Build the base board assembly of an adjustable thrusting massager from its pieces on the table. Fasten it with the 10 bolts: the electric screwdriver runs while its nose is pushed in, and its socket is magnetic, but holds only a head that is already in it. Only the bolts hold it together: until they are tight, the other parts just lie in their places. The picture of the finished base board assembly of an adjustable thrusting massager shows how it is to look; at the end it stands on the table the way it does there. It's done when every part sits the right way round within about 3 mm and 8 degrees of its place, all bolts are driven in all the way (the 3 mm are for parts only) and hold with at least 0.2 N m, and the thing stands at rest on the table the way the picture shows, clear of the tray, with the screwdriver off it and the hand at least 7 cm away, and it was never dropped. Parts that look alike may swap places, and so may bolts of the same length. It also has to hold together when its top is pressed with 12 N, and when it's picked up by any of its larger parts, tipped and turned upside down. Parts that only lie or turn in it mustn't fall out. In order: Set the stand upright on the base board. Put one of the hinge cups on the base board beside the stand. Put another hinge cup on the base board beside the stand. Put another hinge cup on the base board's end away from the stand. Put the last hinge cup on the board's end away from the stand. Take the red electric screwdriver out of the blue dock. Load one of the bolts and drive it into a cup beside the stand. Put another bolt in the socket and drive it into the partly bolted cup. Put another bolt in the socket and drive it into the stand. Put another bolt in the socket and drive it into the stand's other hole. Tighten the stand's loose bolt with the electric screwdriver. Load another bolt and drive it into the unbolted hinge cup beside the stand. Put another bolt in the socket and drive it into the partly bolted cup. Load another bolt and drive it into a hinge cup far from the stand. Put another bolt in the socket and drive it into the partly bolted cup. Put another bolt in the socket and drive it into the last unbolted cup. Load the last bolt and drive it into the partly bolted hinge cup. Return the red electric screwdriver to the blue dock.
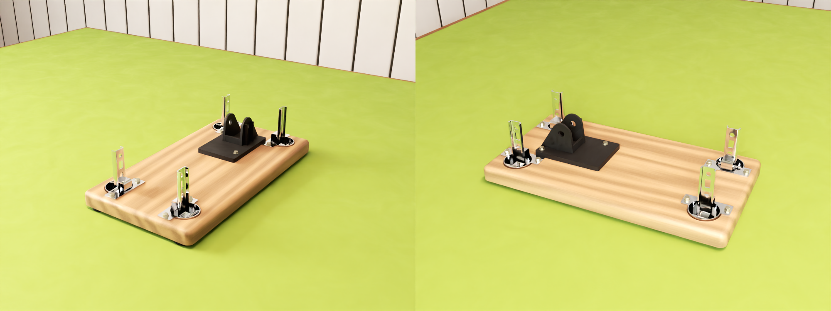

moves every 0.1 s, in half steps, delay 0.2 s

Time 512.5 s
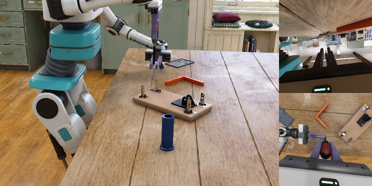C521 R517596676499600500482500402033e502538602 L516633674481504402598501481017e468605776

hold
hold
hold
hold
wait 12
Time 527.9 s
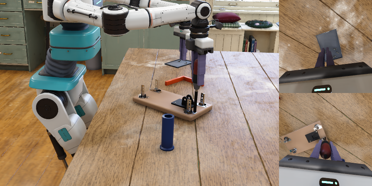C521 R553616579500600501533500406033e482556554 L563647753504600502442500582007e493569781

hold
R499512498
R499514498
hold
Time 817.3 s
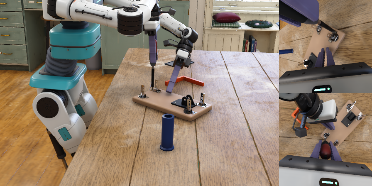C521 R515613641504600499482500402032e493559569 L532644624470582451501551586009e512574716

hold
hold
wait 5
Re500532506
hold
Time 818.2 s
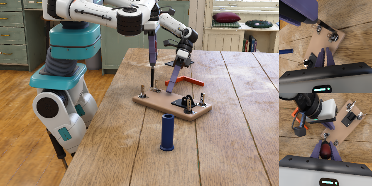C521 R515613640504600500482500402032e492559568 L532644624470582451501551586009e512574716

hold
hold
R502498499e499486496
R502496499e501478496
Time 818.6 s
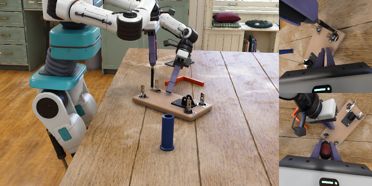C521 R515613640504600500482500402032e492563569 L532644624470582451501551586009e512574716

R499494498e501478496
R500492500
hold
hold
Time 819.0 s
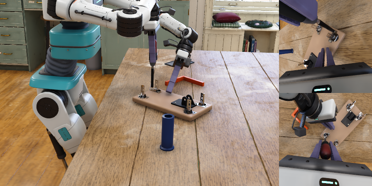C521 R515613640504600500482500402032e492560569 L532644624470582451501551586009e512574716

hold
hold
R500498500
hold
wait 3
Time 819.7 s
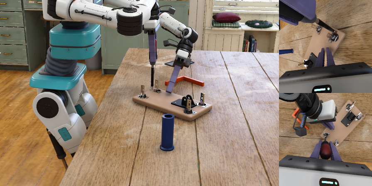C521 R515612640504600500482500402032e492559569 L532644624470582451501551586009e512574716

hold
hold
hold
hold
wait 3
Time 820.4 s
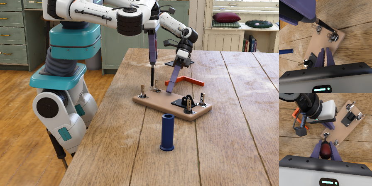C521 R515612640504600500482500402032e492559569 L532644624470582451501551586009e512574716

hold
hold
hold
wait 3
R500502500
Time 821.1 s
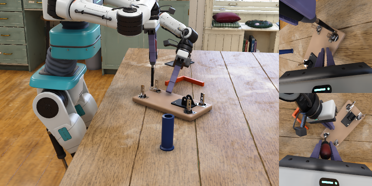C521 R515612640504600500482500402032e492559569 L532644624470582451501551586009e512574716

R500506500
R502506499
R504504499
R502502501500502500500
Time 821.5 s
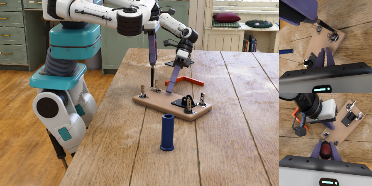C521 R515613640504600500482500402032e492560569 L532644624470582451501551586009e512574716

R499502504
R497502505
R496500501
R495500497
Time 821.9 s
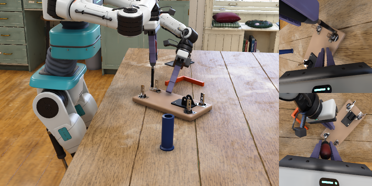C521 R515613641504600499481500402032e493560569 L532644624470582451501551586009e512574716

R497500495
R501500496
R503500495
R505500497
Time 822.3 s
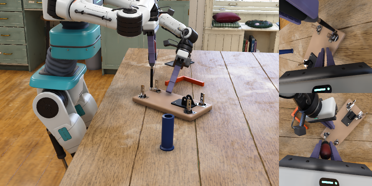C521 R514613640504600500481501402032e492560568 L532644624470582451501551586009e512574716

R506500498
R504500501
R503500503
hold
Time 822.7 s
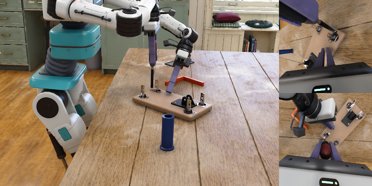C521 R515614640503600500481501402032e492560568 L532644624470582451501551586009e512574716

R501500502
R498500501
hold
R499500498
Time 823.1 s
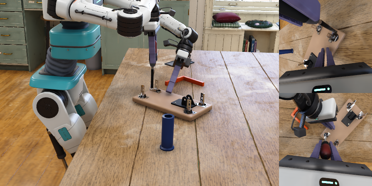C521 R515614641503600500481500402032e493560569 L532644624470582451501551586009e512574716

R499500496
R501500496
R503502497
hold
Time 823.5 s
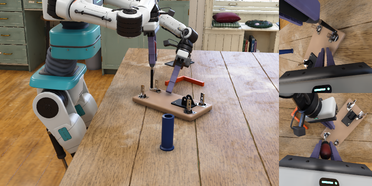C521 R514614640504600500481501402032e492561568 L532644624470582451501551586009e512574716

R504500499
hold
R502500501
hold
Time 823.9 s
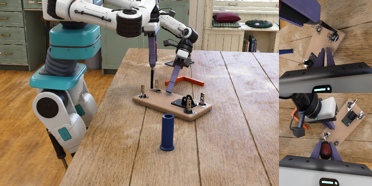C521 R515615640503600500481501402032e492561568 L532644624470582451501551586009e512574716

R500500500
R500500500
R499502498
hold
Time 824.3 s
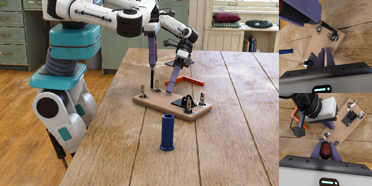C521 R515615641503600500481500402032e492561569 L532644624470582451501551586009e512574716

hold
hold
R502500499
hold
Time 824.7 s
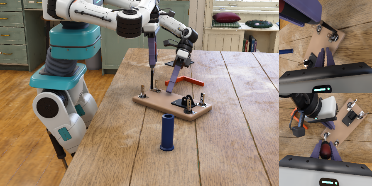C521 R514615641503600500481501402032e492561568 L532644624470582451501551586009e512574716

hold
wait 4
Re497532505
hold
hold
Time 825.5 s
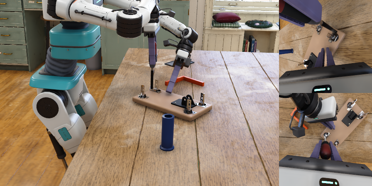C521 R514615641503600500481501402032e492561569 L532644624470582451501551586009e512574716

R502504499
R501506498
R501508498
hold
R504508499
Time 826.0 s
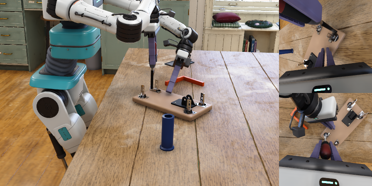C521 R514615641503600500481501402032e492565569 L532644624470582451501551586009e512573716

hold
R501508498
R501508498499500498500
R501510498
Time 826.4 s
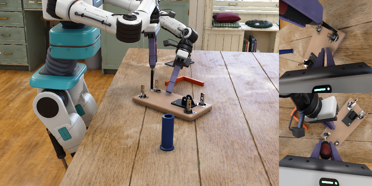C521 R515616641503600500482500402032e492565570 L532644624471582451501551586009e512573716

hold
hold
R503508497
hold
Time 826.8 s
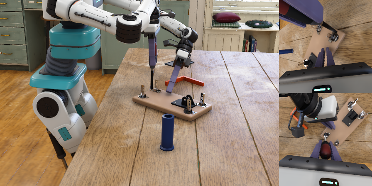C521 R514616641503600500482501402032e492566569 L532644624471582451501551586009e512573716

R503510497
hold
hold
hold
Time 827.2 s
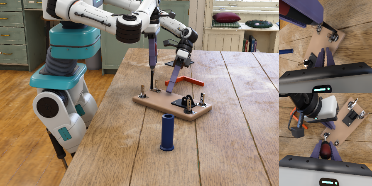C521 R515616641502600500482501402032e492566569 L532644624471582451501551586009e512573716

hold
R501510498
hold
hold
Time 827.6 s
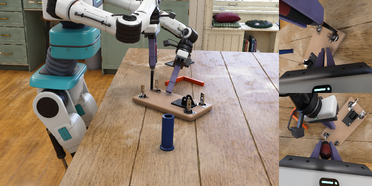C521 R515616641502600500482501402032e492566569 L532644624471582451501551586009e512573716

hold
R503510497
hold
hold
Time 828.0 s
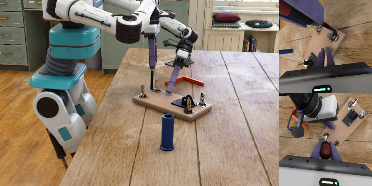C521 R515617641503600500482501402032e492566569 L532644624471582451501551586009e512573716

hold
R503510497
hold
hold
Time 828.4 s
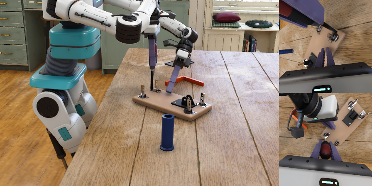C521 R515617641502600500482501402032e492566569 L532644624471582451501551586009e512573716

hold
R501510498
hold
R503510497
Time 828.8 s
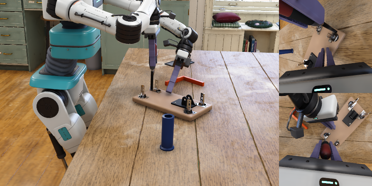C521 R515617641502600500482501402032e491566569 L532644624471582451501551586009e512573716

R503510497
hold
hold
R503510497
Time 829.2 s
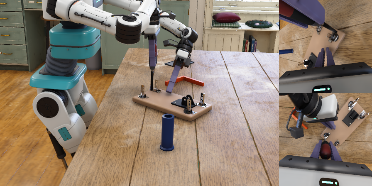C521 R515617641502600500482501402032e491566569 L532644624471582451501551586009e512573716

hold
R503510497
hold
hold
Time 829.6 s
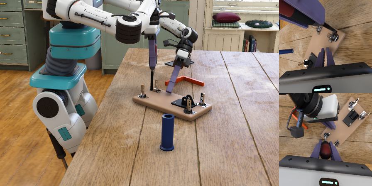C521 R515617641502600500483501402032e491566569 L532644624471582451501551586009e512573716

hold
R503512497
hold
hold
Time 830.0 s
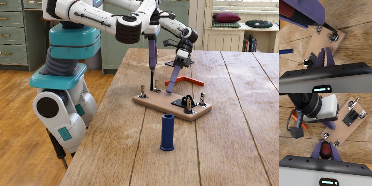C521 R515617641502600500482501402032e491566569 L532644624471582451501551586009e512573716

hold
Re497524503
hold
hold
hold
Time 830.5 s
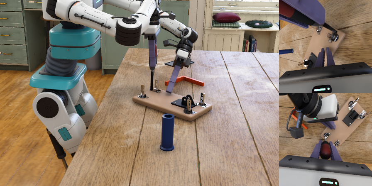C521 R515617641502600500482501402032e491568570 L532644624471582451501551586009e512574716

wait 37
R503506497
R503496497e501488498
R501482498e505470497
R502472499e507458496
R500470500e506460498
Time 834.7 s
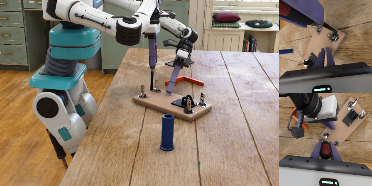C521 R515616641502600500482501402032e492568570 L532644624470582451501551586009e512574716

R498484501
R500496500
hold
hold
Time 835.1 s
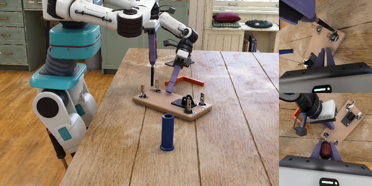C521 R515612641504600500482500402032e493561569 L532644624470582451501551586009e512573716

hold
hold
hold
hold
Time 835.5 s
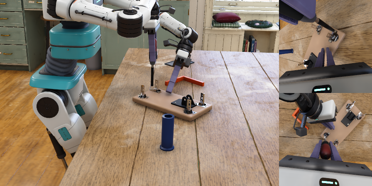C521 R515612641503600500482500402032e493561569 L532644624470582451501551586009e512573716

hold
hold
hold
hold
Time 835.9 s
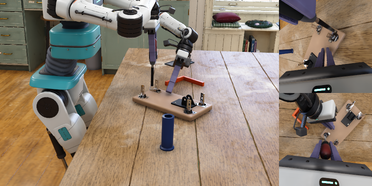C521 R515612641503600500482500402032e493561569 L532644624470582451501551586009e512573716

hold
R502490499e501488498 L500496500
R502480499e501474498 L500486500
R500464500e501454496 L501464504
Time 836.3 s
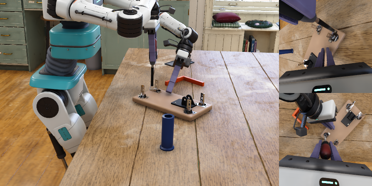C521 R515612641503600500482500402032e493561569 L532644624470582451501551586009e512573716

R500450500e501436496 L500448508501502498500e512474522
R500444500 L497450530504508491500
R501440496e498450499 L496452555506516484500
R502448477e484444479 L497454577509524479500
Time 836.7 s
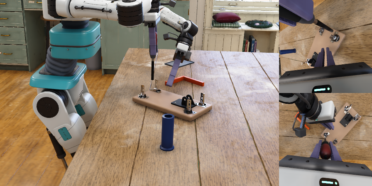C521 R515603640504600500482500402032e493551569 L532636626471583452503550586009e513569719

R502464452500498500500 L498462594510528475500
R504478427 L498464602512530474500
R506484412 L499462606516532475500
R505488401500498500500 L498464604517534477500
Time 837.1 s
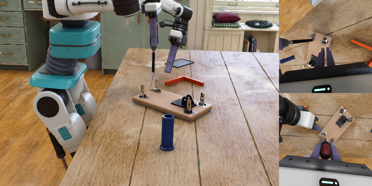C521 R515593633503600500483501402032e490542564 L531627644480591463527542587009e515559734

R507488399 L498464602517534477500
R509490400498498501500 L496464602519534478500
R510492402 L494464603520534480500
R508492403498498501500 L495464599518532483500
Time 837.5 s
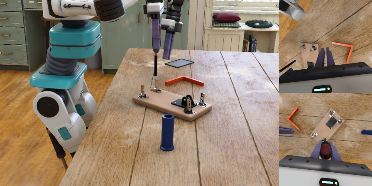C521 R517591611504600501484502401032e477543550 L530619667491597478555523580009e513549749

R507492401 L495464592519530485500
R507490401498498499500 L498472571515524488500
R505490400 L499482546511516493500
R505490400500498500500 L500492523
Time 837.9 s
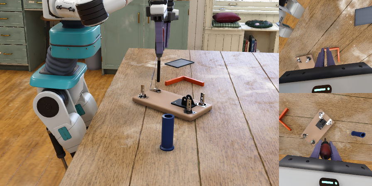C521 R519589589503600500485501401032e464545541 L528612689501600492574505567009e508541762

R505488400500498500500 L500498508502502499500
R507488401498498499500
R508490403498498499500
R507492401
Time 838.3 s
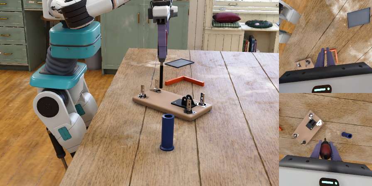C521 R520587566504600501487501401032e454546536 L528610693503600495578501563009e506539766

R507492399500498500500
R507492399
R508492403498498499500
R510496411
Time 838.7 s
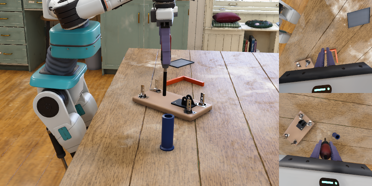C521 R521586543503600501489501401032e449546534 L528610693503600495578501563009e506539765

R509500423498498499500
R507512449
R504524474
R502524491
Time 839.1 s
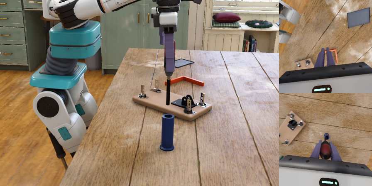C521 R523586525504600501490501401032e450546535 L529610693503600495577501563009e506539765

R502518499
hold
hold
R501498502
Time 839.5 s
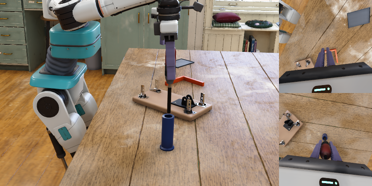C521 R523591523504600500490500401032e449547534 L528610693503600495577501563009e506539765

hold
hold
hold
R500498500
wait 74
R500500500
R500504500e496494499
R500510500
R498520501
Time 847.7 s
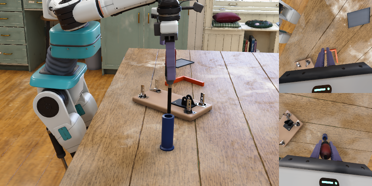C521 R523591523504600500490500401032e449548534 L528610693503600495577501563009e506539765

R499530502
R501536502
R501540502 L500498500
R500542500
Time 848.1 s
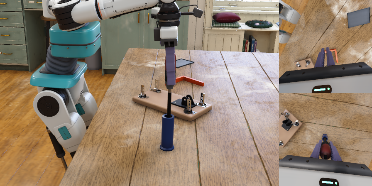C521 R523596523504600500490500401032e448548534 L528610693503600495577501563009e506539765

R500542500
R498540501
R498534501
R498522501
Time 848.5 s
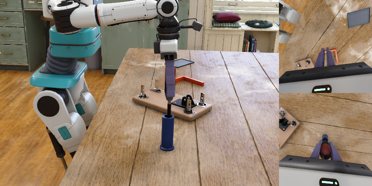C521 R523606523504600500490500401032e447550533 L529610693503600495577501563009e506538765

R498512501
hold
hold
hold
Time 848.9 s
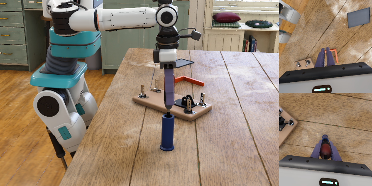C521 R523612523504600500490500401032e446552533 L529610693503600495577501563009e506538765

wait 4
R500500500
R500502500
R500504500
R498508501
R498508501
